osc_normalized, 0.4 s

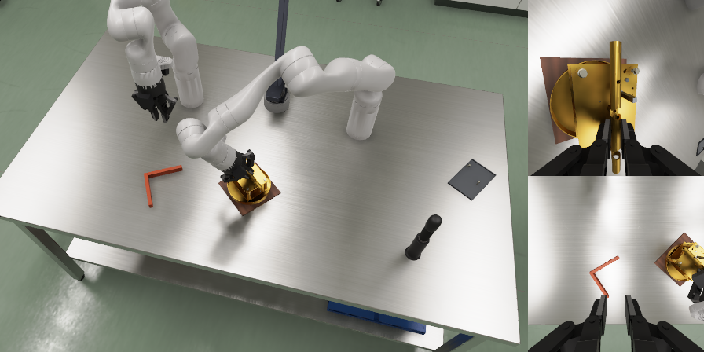R 400 -260 301, 0 0 -100, 0 100 0, 22. L 419 2 119, -35 32 -88, -66 59 47, 11. Camera 1139 258 1235, -54 -15 -83, -25 97 -1

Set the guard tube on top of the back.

[0.000, 0.000, 0.000, 0.000, 0.000, 0.000, 0.48, 0.000, -0.002, -0.010, 0.000, 0.000, 0.000, 1.00]
